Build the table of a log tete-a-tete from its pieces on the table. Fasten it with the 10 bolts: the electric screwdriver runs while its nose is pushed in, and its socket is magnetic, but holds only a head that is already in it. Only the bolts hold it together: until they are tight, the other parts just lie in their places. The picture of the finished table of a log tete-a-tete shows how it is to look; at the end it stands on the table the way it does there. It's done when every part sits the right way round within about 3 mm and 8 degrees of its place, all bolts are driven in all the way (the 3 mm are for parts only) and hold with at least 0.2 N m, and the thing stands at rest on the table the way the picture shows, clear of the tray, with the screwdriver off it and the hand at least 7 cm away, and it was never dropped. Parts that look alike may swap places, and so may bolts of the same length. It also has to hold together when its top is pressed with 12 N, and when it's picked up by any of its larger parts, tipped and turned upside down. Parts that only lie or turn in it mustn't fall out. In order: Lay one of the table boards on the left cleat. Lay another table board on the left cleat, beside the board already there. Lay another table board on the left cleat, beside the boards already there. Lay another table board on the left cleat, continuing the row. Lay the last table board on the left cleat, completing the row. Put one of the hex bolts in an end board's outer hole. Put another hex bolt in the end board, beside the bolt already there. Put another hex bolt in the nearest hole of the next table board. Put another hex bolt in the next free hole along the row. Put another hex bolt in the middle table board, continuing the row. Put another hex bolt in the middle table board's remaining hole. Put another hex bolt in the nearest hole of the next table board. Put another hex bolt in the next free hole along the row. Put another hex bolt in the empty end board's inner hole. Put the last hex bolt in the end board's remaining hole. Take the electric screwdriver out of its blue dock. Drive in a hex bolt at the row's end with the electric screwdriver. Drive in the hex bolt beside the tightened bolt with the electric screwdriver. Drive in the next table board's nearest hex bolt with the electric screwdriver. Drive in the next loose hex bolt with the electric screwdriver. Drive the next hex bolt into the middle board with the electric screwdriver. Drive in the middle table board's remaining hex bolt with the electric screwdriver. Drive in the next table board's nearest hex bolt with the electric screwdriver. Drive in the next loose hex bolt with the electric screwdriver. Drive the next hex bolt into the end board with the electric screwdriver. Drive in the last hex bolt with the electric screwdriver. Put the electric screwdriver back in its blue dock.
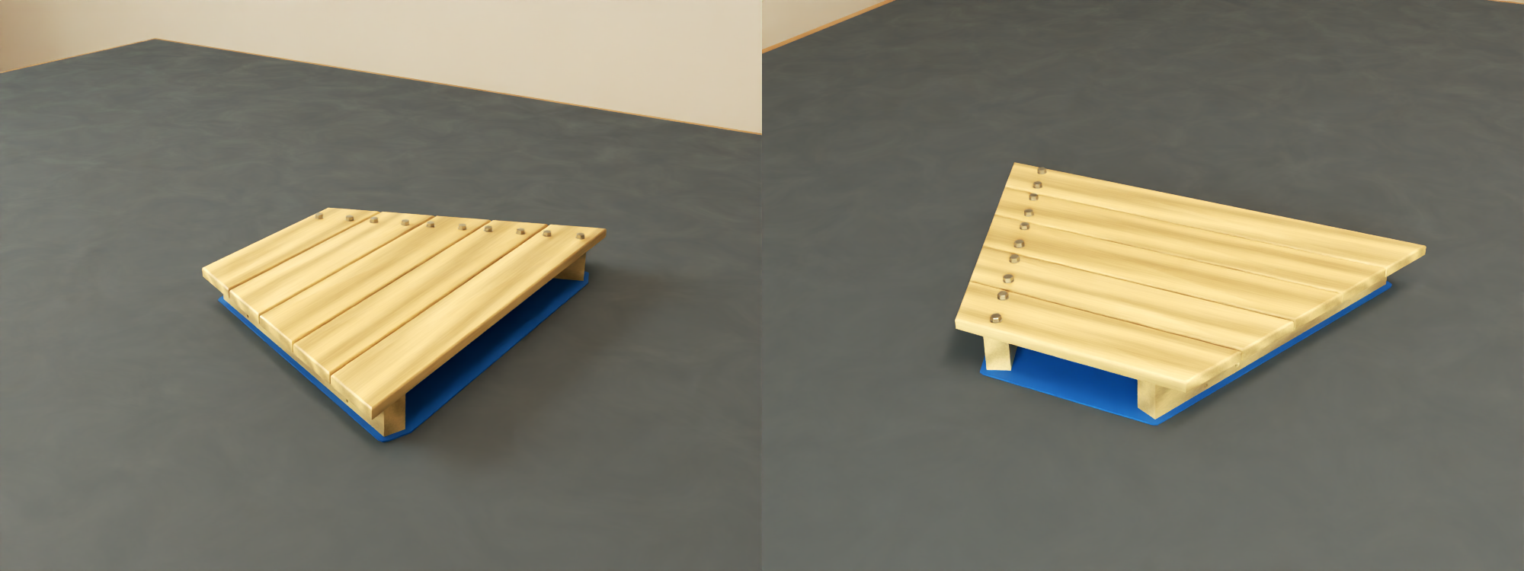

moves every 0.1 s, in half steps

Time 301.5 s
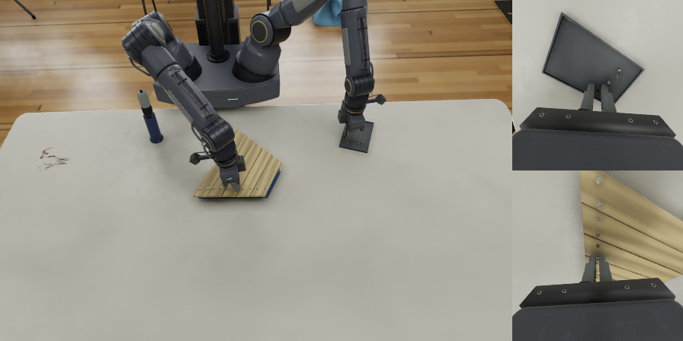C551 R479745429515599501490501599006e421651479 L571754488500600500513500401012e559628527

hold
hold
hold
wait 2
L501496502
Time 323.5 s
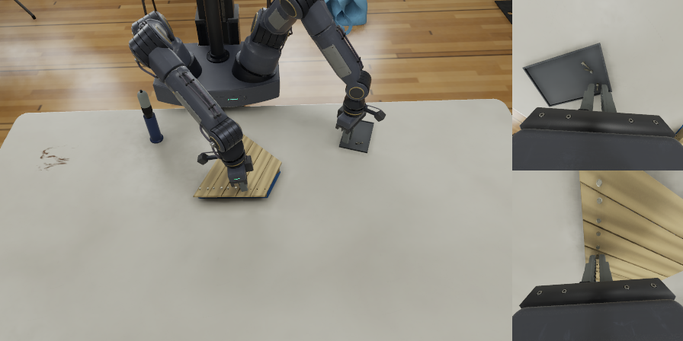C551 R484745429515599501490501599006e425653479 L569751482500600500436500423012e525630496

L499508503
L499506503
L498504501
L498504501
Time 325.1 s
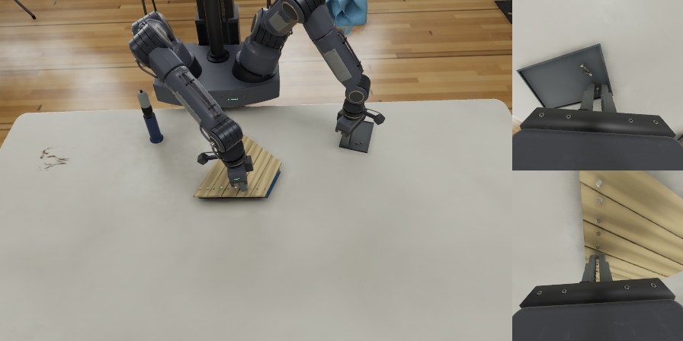C551 R484745429515599501490501599006e425653479 L569754482500600500436500423012e526631495

hold
hold
L498498501500500500488
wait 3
L499498503
L499496503
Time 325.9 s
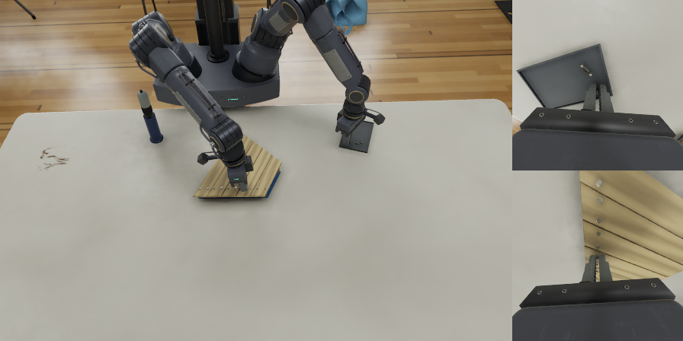C551 R484745429515599501490501599006e425653479 L569754482500600500436500423006e526632495

L503494501
L506494499
L510498497
L508500498
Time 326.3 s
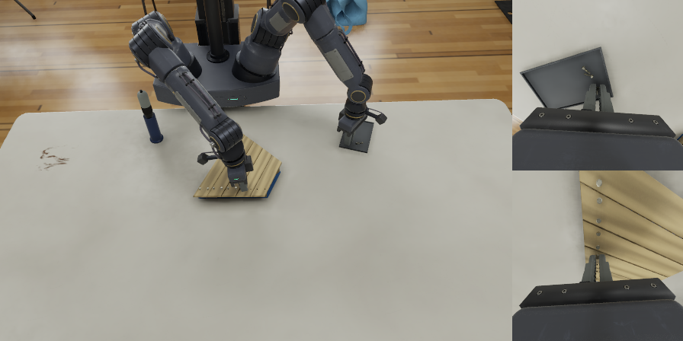C551 R484745429515599501490501599006e425653479 L571754482500600500436500423006e526632495

L504502498499500498514
L500500500499500498504
hold
L496496504
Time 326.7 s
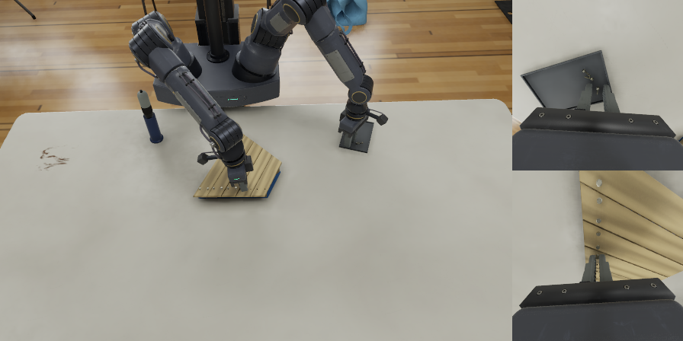C551 R484745429515599501490501599006e425653479 L572754481500600500436500423020e527632494

L494494505
L490496507
L486498512
L488500511
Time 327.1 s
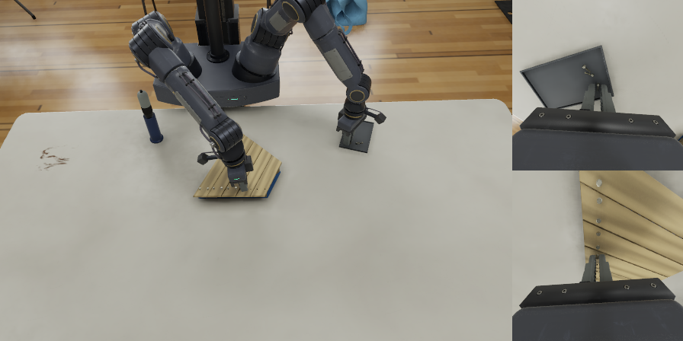C551 R484745429515599501490501599006e425653479 L570754483500600500436500423010e526631495

L496502504
hold
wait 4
R498498501500500500515 L498498501500500500490
R498498501500500500503 L498500501
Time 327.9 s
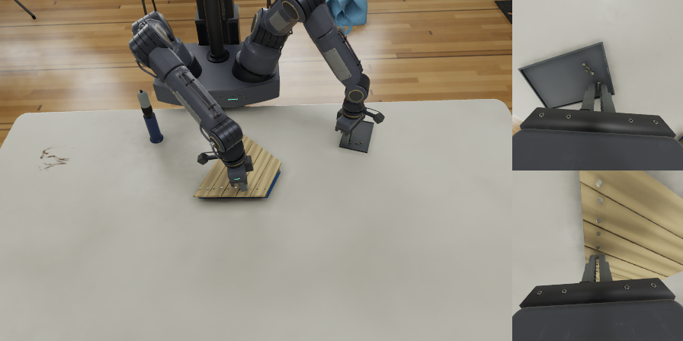C551 R484745429515599501490501599006e425653479 L569754483500600500436500423010e526631495

hold
hold
hold
hold
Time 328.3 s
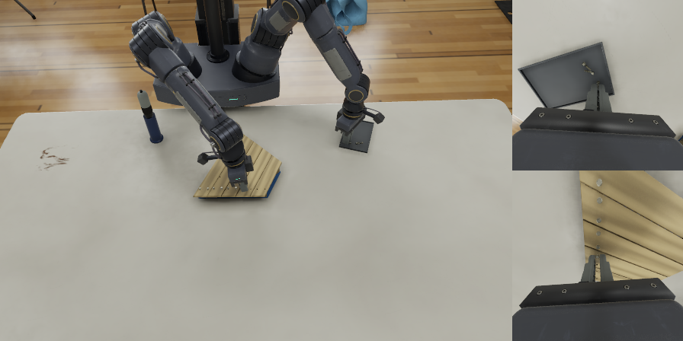C551 R484745429515599501490501599008e426653479 L569754483500600500436500423002e526631495

hold
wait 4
R499496503 L499492503
R499490503 L498482501
R500476504 L496468502500502500500
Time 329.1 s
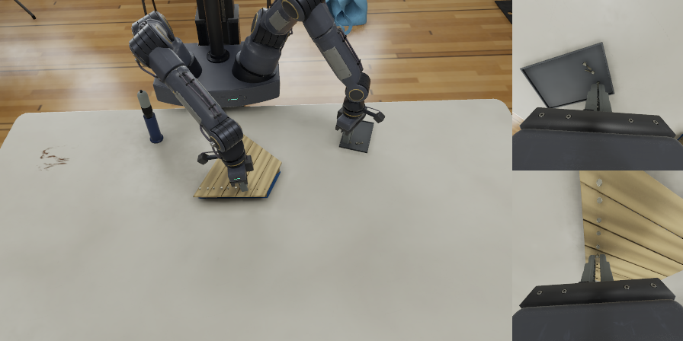C551 R484745429515599501490501599008e425653479 L570753483500600500436500423002e525630496

R498464505500500500506 L493456499501504502500
R496446515 L483452493499512507500
R495434525 L470456484496524515500
R491434536 L453468477494540523500
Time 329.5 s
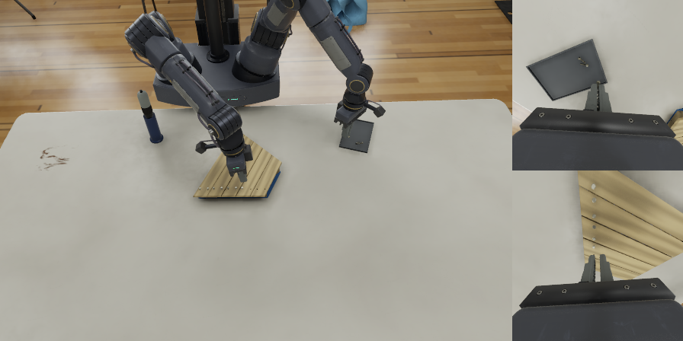C551 R484736431515599501490501599008e423645482 L567745482496600500431498428002e523625501

R489446541 L439480468490550530500
R490462534 L429488462484556535500
R493476521 L425492457478560536500
R496490511 L425494457473560536500
